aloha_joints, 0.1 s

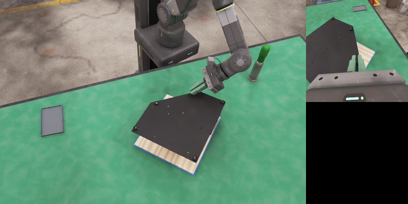R joints -1 40 94 -44 75 -42, 492 -184 153, -28 -68 -68, -92 39 0, 6. Torso joints 380. Camera 996 -699 1057, -49 31 -81, 53 85 0
[-0.025, 0.699, 1.648, -0.760, 1.303, -0.739, 0.06, 0.380]

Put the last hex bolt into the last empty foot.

[-0.026, 0.703, 1.650, -0.761, 1.299, -0.732, 0.05, 0.380]
